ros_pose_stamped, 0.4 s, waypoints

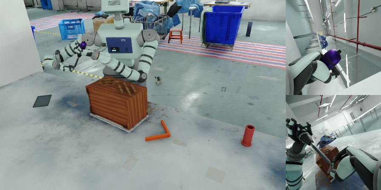R 444 -225 229, -25 95 -21, 97 25 -1, 0, tips 15 34 89, 16 45 90, 5 38 53. L 452 -188 394, -19 -76 62, -96 27 3, 0, tips 11 -38 97, 17 -27 98, 5 -37 69. Base. Camera 1683 390 750, -86 -13 -49, -13 99 -4
right_pose: {position: {x: 0.4437, y: -0.2248, z: 0.2293}, orientation: {x: -0.477, y: -0.614, z: -0.382, w: 0.500}}
right_gripper: {position: 0.0000}
right_thumb: {thumb_x: 0.0150, thumb_y: 0.0344, thumb_z: 0.0889}
right_index: {index_x: 0.0159, index_y: 0.0450, index_z: 0.0905}
right_middle: {middle_x: 0.0055, middle_y: 0.0375, middle_z: 0.0529}
left_pose: {position: {x: 0.4519, y: -0.1876, z: 0.3940}, orientation: {x: 0.275, y: -0.336, z: 0.540, w: 0.721}}
left_gripper: {position: 0.0000}
left_thumb: {thumb_x: 0.0109, thumb_y: -0.0380, thumb_z: 0.0966}
left_index: {index_x: 0.0170, index_y: -0.0270, index_z: 0.0979}
left_middle: {middle_x: 0.0048, middle_y: -0.0368, middle_z: 0.0685}
base: {forward: 0.0000, left: 0.0000, turn_left: 0.000}

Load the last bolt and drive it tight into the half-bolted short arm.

right_pose: {position: {x: 0.4437, y: -0.2243, z: 0.2298}, orientation: {x: -0.477, y: -0.614, z: -0.382, w: 0.500}}
right_thumb: {thumb_x: 0.0163, thumb_y: 0.0441, thumb_z: 0.0835}
right_index: {index_x: 0.0179, index_y: 0.0362, index_z: 0.0848}
right_middle: {middle_x: 0.0055, middle_y: 0.0375, middle_z: 0.0528}
left_pose: {position: {x: 0.4274, y: -0.2122, z: 0.3967}, orientation: {x: 0.299, y: -0.418, z: 0.559, w: 0.652}}
left_thumb: {thumb_x: 0.0250, thumb_y: -0.0528, thumb_z: 0.0901}
left_index: {index_x: 0.0209, index_y: -0.0083, index_z: 0.0822}
left_middle: {middle_x: 0.0051, middle_y: -0.0363, middle_z: 0.0620}
base: {forward: 0.0000, left: -0.0001, turn_left: 0.000}
